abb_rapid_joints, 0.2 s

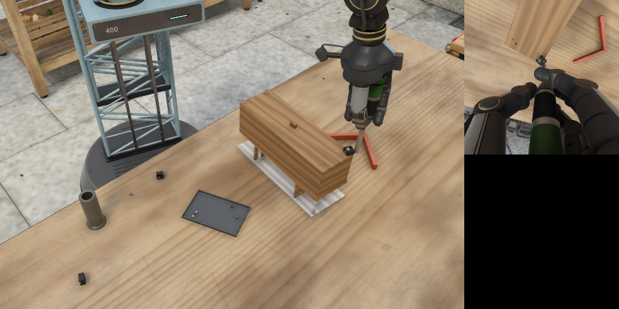R joints -13 44 20 75 -14 55 -96, 821 357 1038, 12 10 -99, -64 77 -1, 24, tips 0 -19 176, 30 -3 174, 0 28 178, -30 1 177. Torso joints 506. Base. Camera 1377 -184 1638, -65 28 -71, 39 92 0
MoveAbsJ [-12.6,43.7,20.0,75.1,-14.5,54.7,-96.2], vmax, fine, tool0;
g_MoveTo 23.5;
Set_thumb [0.0,-18.8,175.7];
Set_index [30.3,-2.9,173.9];
Set_middle [0.0,28.0,177.8];
Set_ring [-30.3,0.7,176.8];
Set_torso [505.6];
Set_base [0.0,0.0,0.0];

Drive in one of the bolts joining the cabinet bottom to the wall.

MoveAbsJ [-12.5,43.6,20.0,75.2,-14.4,54.6,-96.3], vmax, fine, tool0;
g_MoveTo 8.7;
Set_thumb [0.0,-3.7,169.5];
Set_index [30.3,-2.7,173.2];
Set_middle [0.0,8.0,170.9];
Set_ring [-30.3,-1.2,175.8];
